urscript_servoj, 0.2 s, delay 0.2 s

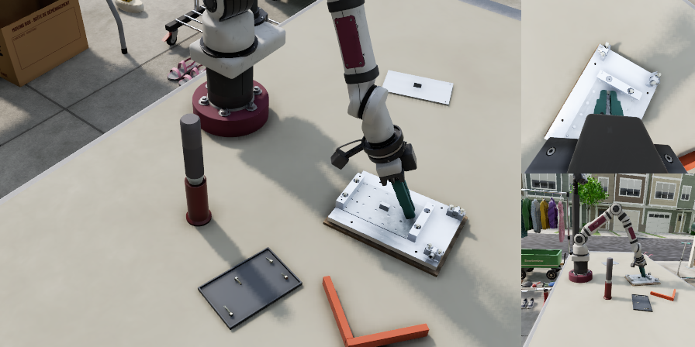R joints 12 43 111 66 17 -114, 467 -39 35, 40 17 -90, 50 -87 6, 6. Camera 716 -785 821, -45 57 -69, 77 63 1
servoj([0.2108, 0.7425, 1.9309, 1.1433, 0.3045, -1.9860])
rq_move(236)

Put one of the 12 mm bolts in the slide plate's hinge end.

rq_move(189)
